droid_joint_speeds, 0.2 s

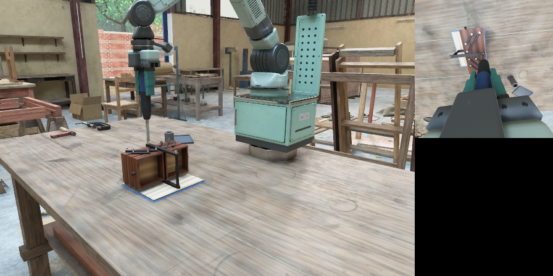R joints 1 33 -17 93 11 55 -28, 498 -147 289, 0 0 -100, 11 -99 0, 31. Camera 1030 668 389, -68 -69 -26, -71 70 -1

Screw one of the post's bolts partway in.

[0.13, -0.03, 0.18, 0.01, -0.10, 0.00, -0.60, 1.00]
